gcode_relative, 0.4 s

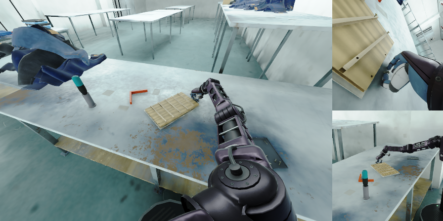R 531 -577 -2, 2 -16 -99, 100 7 1, 6, tips 15 26 90, 15 53 91, 5 36 62, -9 34 55, -18 33 50. Base. Head -34 44. Camera 118 -49 515, 59 -40 -70, -56 -83 0

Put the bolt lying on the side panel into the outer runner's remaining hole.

G91 G1 X0.0 Y0.0 Z0.0 A0.3 B0.3 C0.0 S3.6
M100 (thumb) 0.0 2.5 1.0
M100 (index) 0.0 -2.0 0.3
